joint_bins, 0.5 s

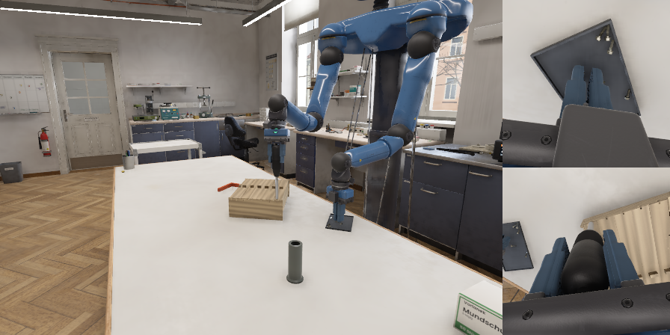R joints -11 26 88 5 -103 164, 606 -91 259, 16 12 -98, 49 -87 -2, 37. L joints -15 8 74 0 -83 8, 466 115 36, -1 0 -100, -12 -99 0, 7. Torso joints 786. Base. Camera 1428 722 501, -63 -74 -23, -76 65 -2

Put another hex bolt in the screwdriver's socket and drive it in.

128 128 124 128 132 127 76 128 129 127 128 128 128 24 128 128 128 128
